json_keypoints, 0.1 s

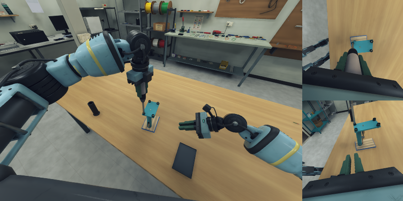R 466 -113 158, 15 84 -52, 99 -17 0, 12. L 538 90 300, -1 -1 -100, 86 -52 0, 32. Base. Camera 174 9 601, 72 8 -69, 11 -99 0
{"right": {"points": [448.4, -214.3, 220.3, 450.5, -110.3, 158.4, 481.8, -115.7, 158.5]}, "left": {"points": [538.6, 90.7, 419.6, 559.8, 76.4, 299.5, 515.3, 103.4, 299.7]}, "base": [0.0, 0.0, 0.000]}

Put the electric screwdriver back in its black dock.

{"right": {"points": [448.8, -214.1, 220.2, 450.8, -110.1, 158.3, 482.1, -115.5, 158.3]}, "left": {"points": [539.5, 91.8, 423.4, 556.6, 80.2, 303.4, 520.4, 101.9, 303.5]}}
